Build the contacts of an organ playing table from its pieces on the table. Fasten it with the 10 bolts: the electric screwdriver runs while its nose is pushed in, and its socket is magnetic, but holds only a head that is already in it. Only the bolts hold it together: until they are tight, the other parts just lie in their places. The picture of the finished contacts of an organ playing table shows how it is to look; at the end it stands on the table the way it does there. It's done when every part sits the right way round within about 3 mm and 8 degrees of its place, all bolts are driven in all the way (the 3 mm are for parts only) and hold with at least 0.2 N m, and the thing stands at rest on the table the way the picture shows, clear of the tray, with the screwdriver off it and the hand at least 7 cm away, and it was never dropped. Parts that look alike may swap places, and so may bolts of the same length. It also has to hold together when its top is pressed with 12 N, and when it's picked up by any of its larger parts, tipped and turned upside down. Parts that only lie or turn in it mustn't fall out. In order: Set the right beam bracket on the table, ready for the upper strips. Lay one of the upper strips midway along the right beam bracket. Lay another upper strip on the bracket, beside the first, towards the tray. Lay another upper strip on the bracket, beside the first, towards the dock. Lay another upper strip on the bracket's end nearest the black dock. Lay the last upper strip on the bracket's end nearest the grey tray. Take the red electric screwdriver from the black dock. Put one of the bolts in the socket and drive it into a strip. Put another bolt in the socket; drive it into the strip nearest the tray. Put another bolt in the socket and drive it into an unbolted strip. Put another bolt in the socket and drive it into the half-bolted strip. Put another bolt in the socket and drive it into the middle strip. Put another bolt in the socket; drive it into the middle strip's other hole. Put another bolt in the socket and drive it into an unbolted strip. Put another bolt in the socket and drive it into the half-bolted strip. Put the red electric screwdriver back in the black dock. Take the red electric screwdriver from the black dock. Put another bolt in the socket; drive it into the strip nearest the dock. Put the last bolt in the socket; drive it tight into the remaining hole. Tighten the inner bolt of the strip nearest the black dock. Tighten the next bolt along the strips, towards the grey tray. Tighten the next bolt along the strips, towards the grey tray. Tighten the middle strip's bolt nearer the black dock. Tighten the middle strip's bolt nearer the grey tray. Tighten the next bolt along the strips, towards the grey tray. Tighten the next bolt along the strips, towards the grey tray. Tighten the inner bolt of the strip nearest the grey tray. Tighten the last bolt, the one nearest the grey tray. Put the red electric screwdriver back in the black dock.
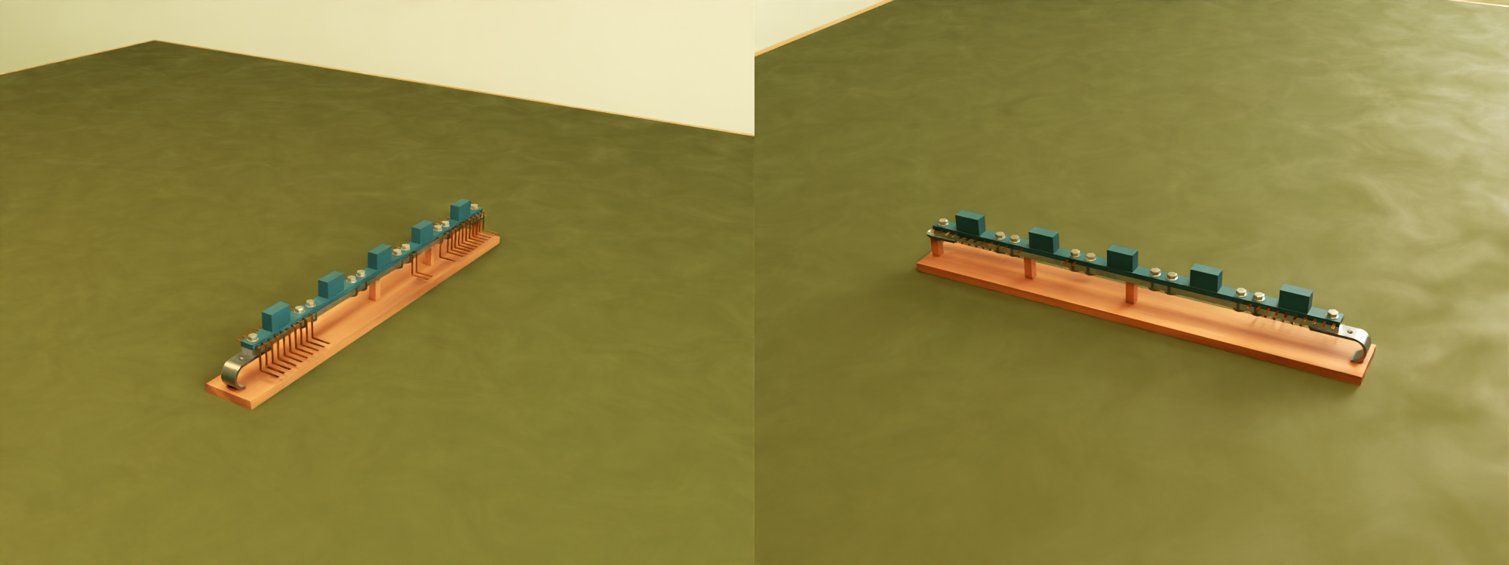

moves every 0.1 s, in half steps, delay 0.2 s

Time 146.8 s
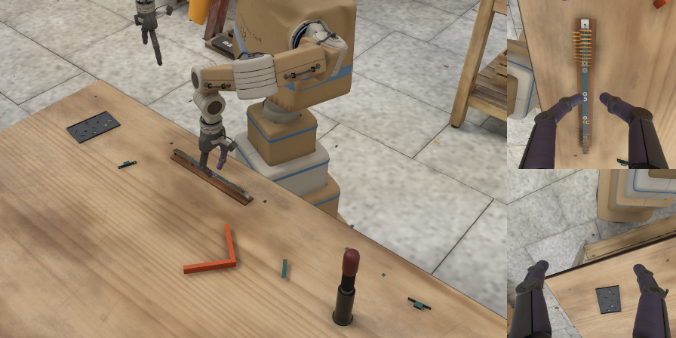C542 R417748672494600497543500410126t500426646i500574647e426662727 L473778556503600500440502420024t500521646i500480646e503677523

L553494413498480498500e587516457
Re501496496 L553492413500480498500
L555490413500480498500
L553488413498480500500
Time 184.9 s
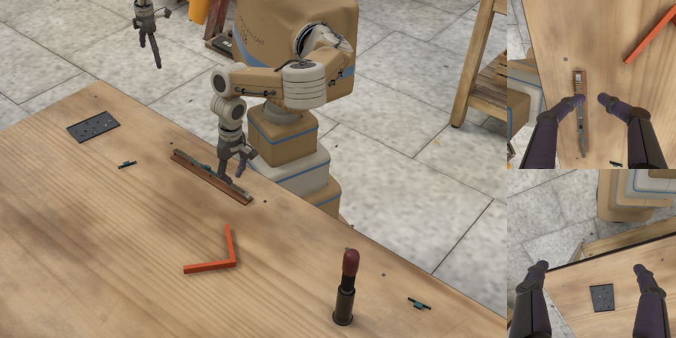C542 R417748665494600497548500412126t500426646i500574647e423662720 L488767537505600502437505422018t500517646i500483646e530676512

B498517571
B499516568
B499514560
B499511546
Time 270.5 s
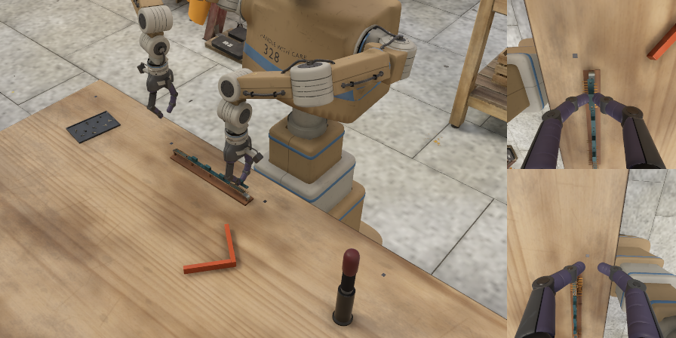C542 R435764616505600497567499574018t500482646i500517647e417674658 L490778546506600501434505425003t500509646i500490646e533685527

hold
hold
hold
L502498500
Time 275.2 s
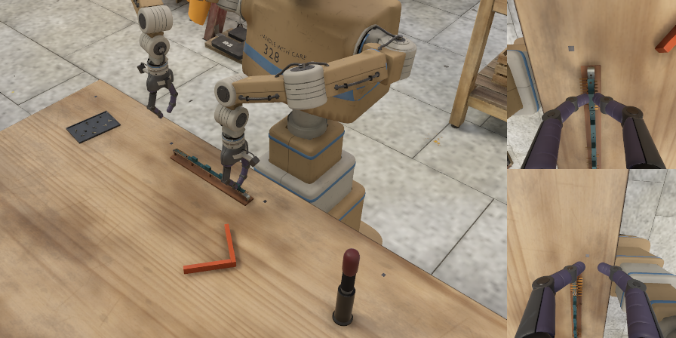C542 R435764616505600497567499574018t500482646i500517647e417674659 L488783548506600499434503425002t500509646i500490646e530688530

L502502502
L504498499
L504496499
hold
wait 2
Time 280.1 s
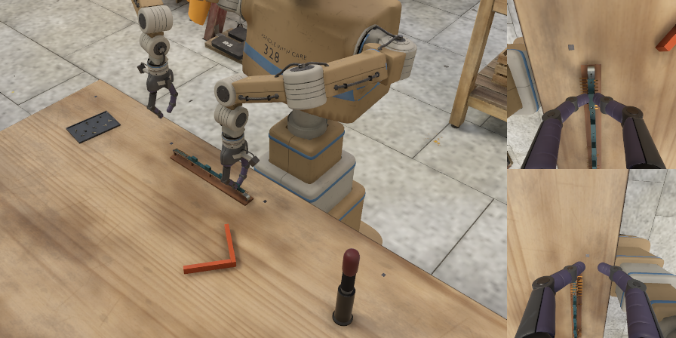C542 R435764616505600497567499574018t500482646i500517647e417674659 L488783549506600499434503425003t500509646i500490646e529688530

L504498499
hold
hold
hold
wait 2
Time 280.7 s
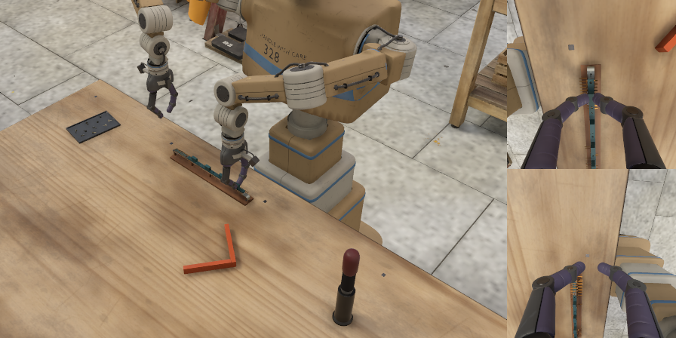C542 R435764616505600497567499574018t500482646i500517647e417674659 L487783549506600499435503424003t500509646i500490646e529688530

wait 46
Lt500491496
hold
hold
hold
hold
hold
hold
hold
hold
hold
hold
hold
hold
hold
hold
Lt500494497i500509496
Lt500498499i500503499
Lt500501500i500499500
Lt500503500i500497500
Lt500505500i500495500
Lt500507500i500494500
Li500496500
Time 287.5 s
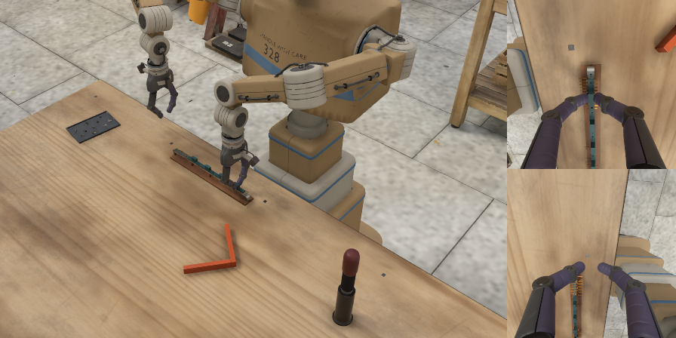C542 R435764616505600497567499574018t500482646i500517647e417674659 L487783549506600499435503424006t500511646i500488647e529688530

Lt500503500
hold
hold
hold
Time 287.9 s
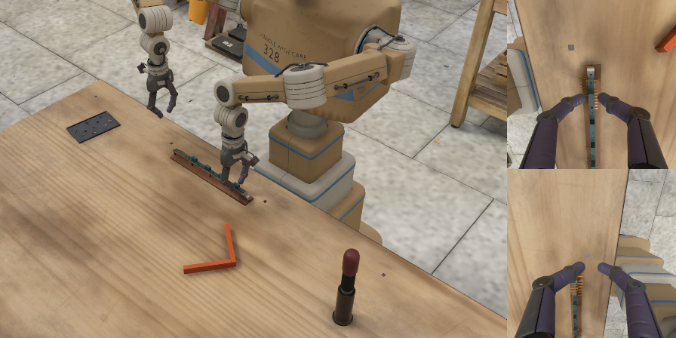C542 R435764616505600497567499574018t500482646i500517647e417674659 L487783549506600499435503424018t500518646i500483646e529688530

L504484499
L504468499
L504452501
L502444502e504452507
L502454502
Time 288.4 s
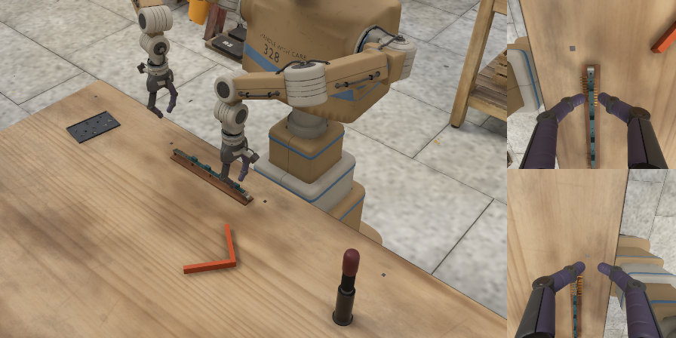C542 R435764616505600497567499574018t500482646i500517647e417674659 L488779548506600499435503424018t500518646i500483646e530686530

L504470501
L504484501
hold
hold
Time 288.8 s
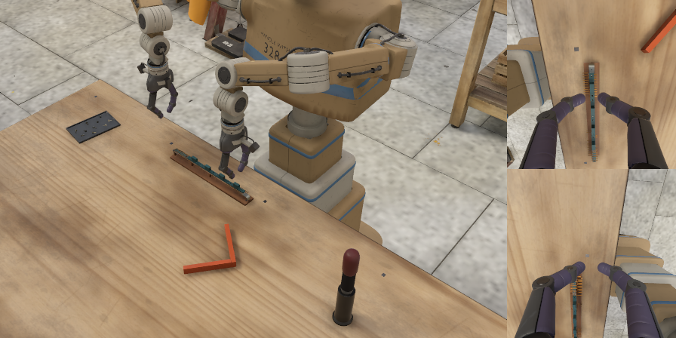C542 R435764616505600497567499574018t500482646i500517647e416674658 L488771549506600499435503424018t500518646i500483646e531679531

hold
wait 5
B500507497
B499519492
L505498497 B498533487
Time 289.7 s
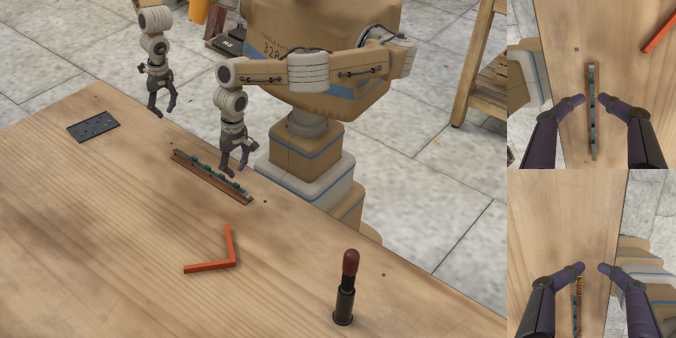C542 R435764616505600497567499574018t500482646i500517647e416674658 L488771549506600499435503424018t500518646i500483646e531678531

B497546482
B497555478
B497560476
B497561476
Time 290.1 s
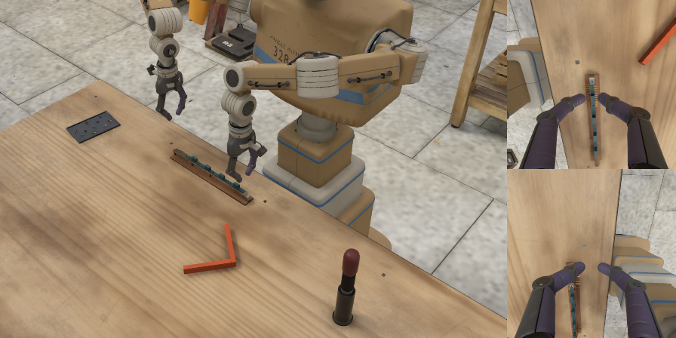C542 R444764611505600497570499572018t500482646i500517647e428673654 L494771543506600498432503427018t500518646i500483646e538678522

B497560477
B498552480
B498542483
B498529488
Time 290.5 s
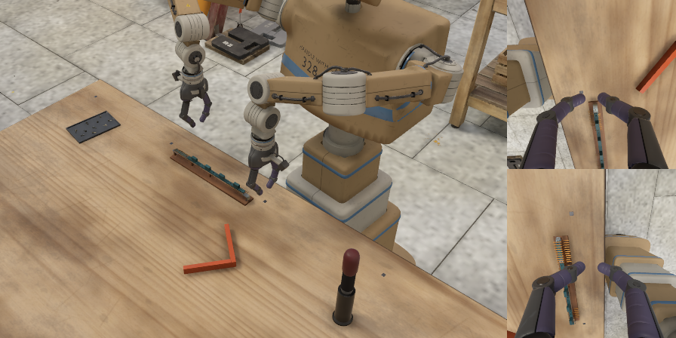C542 R463763602505600497574499567018t500482646i500517647e449674646 L508771530506600498427503431018t500518646i500483646e550678507

B499514495
hold
hold
hold
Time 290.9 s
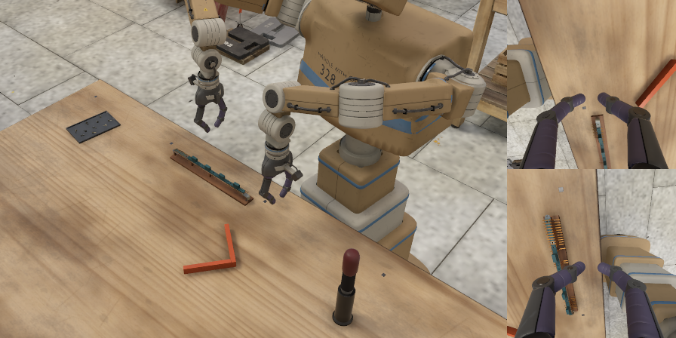C542 R472763596504600497577499564018t500482646i500517647e459674642 L515771522505600498425503434018t500518646i500483646e555679499

hold
hold
hold
hold
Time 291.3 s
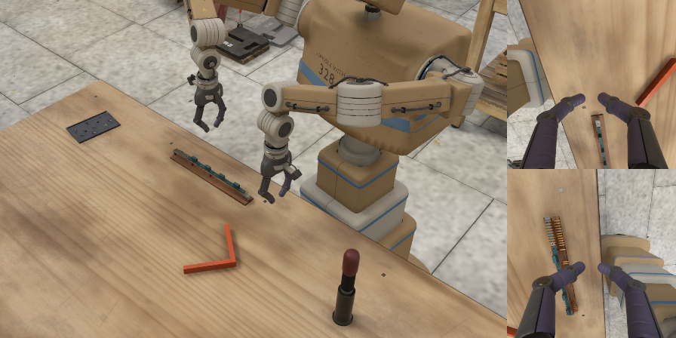C542 R472764597505600496577499564018t500482646i500517647e459674641 L514771523506600498425503434018t500518646i500483646e555678499

hold
hold
hold
hold
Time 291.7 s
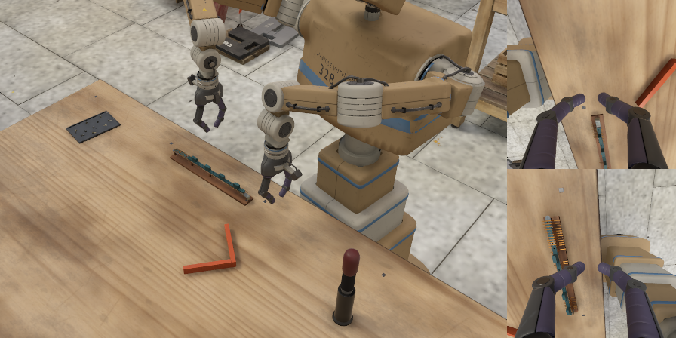C542 R472764597505600496577499564018t500482646i500517647e459674641 L514771523506600498425503434018t500518646i500483646e555678499

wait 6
L506498499t500503500i500497500
L514498491500494500500
L528498478500488500500
L549498459500480500500e533486452
L566498445500474502500
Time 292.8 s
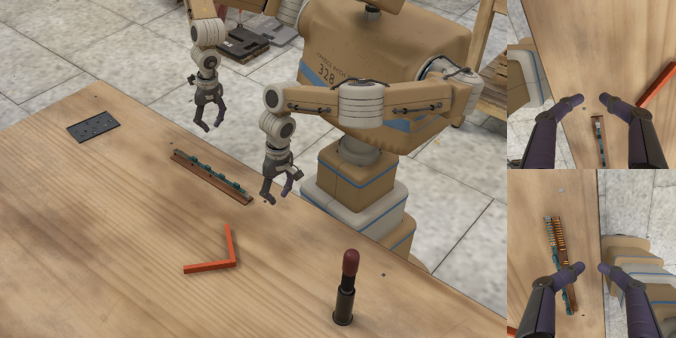C542 R472764597505600496577499564018t500482646i500517647e459674641 L516771522506600498427503432023t500520646i500481646e556678498

L578498436500468502500
L582500432500466500500e564498427
L580500432500466498500
L581500430500466498500
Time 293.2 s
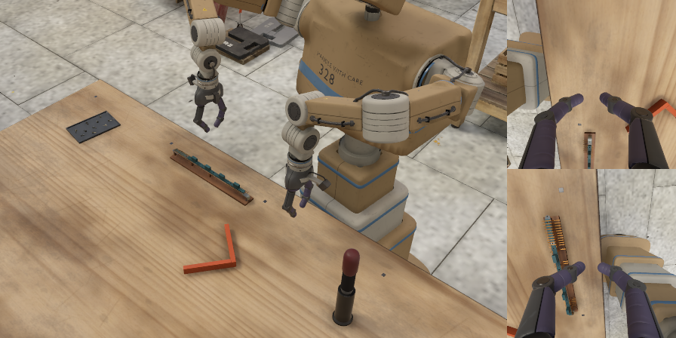C542 R472764596505600496577499564018t500482646i500517647e459674641 L529771510504600499441502419024t500521646i500480647e566677485

L583502429500464500500
L585500429498464500500
L583500431498466500500
L582500432500466500500e593502464
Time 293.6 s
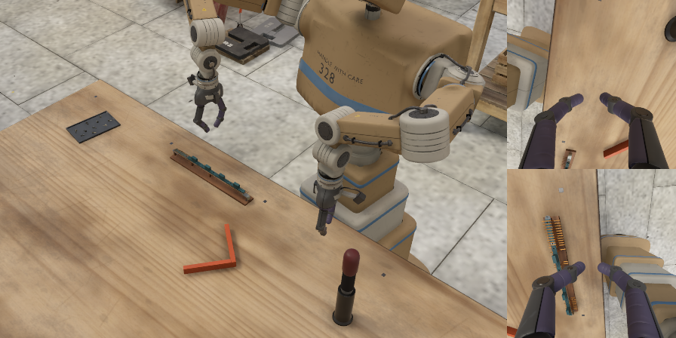C542 R472764597505600496577499564018t500482646i500517647e459673641 L546772496504600500464501407024t500521646i500480647e582677471

L580500432500466500500
L580500434500466498500
L580500432500466498500
L577500430500466500500
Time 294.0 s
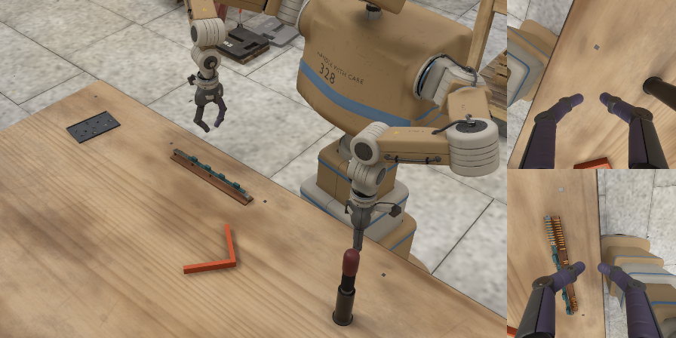C542 R472764596505600496577499564018t500482646i500517647e459673641 L563772482504600501488501401024t500521646i500480647e603678462

L570498426498466500500
L561498422498466500500
L556498417498466498500
L551498413498466498500
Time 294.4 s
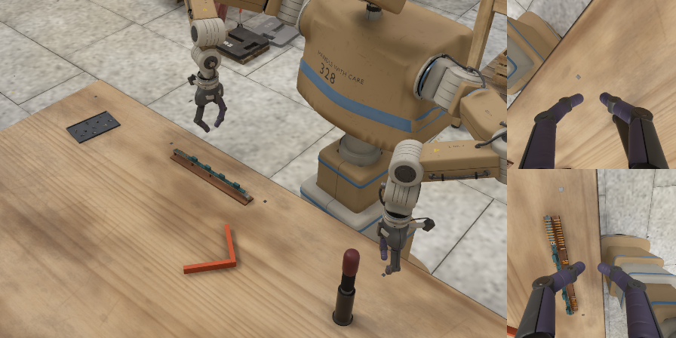C542 R472763596505600497577499564018t500482646i500517647e459673641 L578772467503600502513501401024t500521646i500480647e624681460

L548498410498468500500
L550498408498466500500e522504506
L552498407498466500500
L549498406498466498500
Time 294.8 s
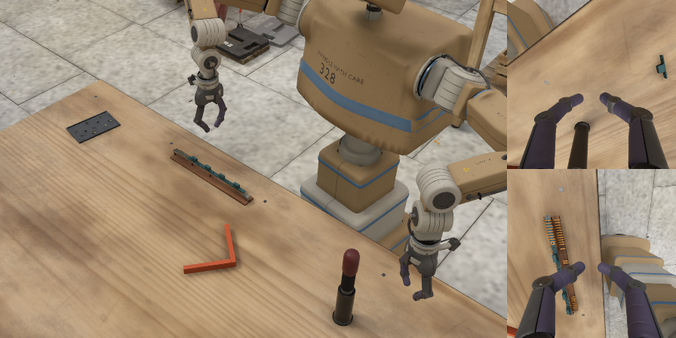C542 R472764596505600497577499564018t500482646i500517647e459673641 L589773448502600503537502407024t500521646i500480647e635685461

L548498408498466498500
L547502412498468498500
L543510421498474500500
L534520438496480501500
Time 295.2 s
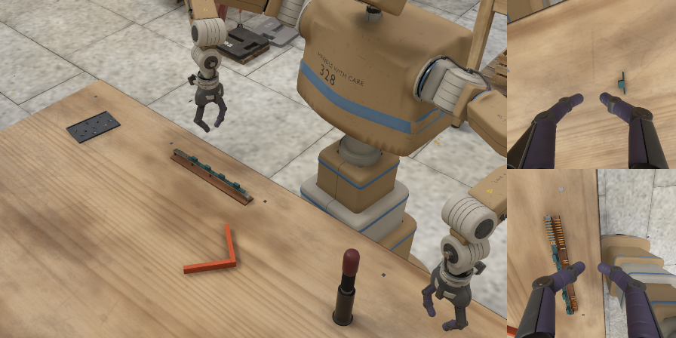C542 R472763596505600497577499564018t500482646i500517647e459674642 L599773429502600504559502419024t500521646i500480647e637686462

L527532455496488499500
L520538471
L513532483
L506520491
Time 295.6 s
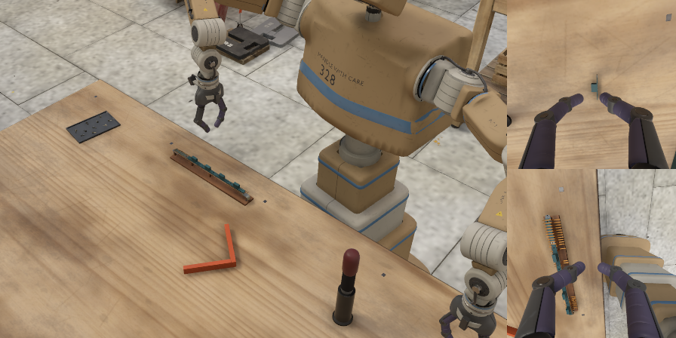C542 R472763596505600497577499564018t500482646i500517647e459674642 L606779417501600504568502427024t500521646i500480647e631688460

L503506497
hold
hold
hold
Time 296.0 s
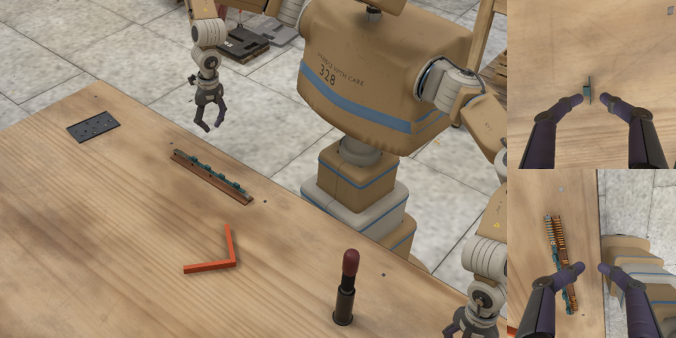C542 R472763596505600497577499564018t500482646i500517647e459674642 L608783415501600503568501427024t500521646i500480647e629691460

hold
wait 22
L499502513
L496508521
L495512532
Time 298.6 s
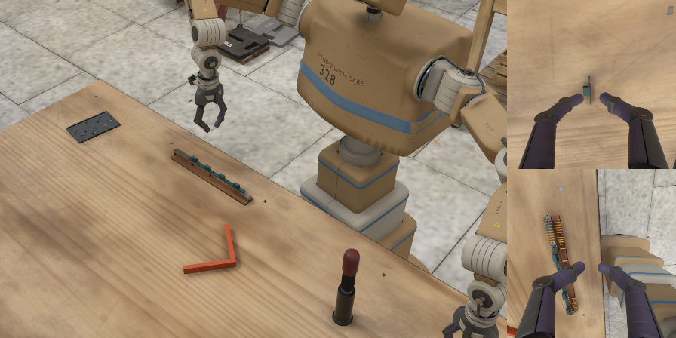C542 R472763596505600497577499564018t500482646i500517647e459674642 L608784415501600503568501427024t500521646i500480647e629691460

L496516538
L496516531
L497514517
L501510506
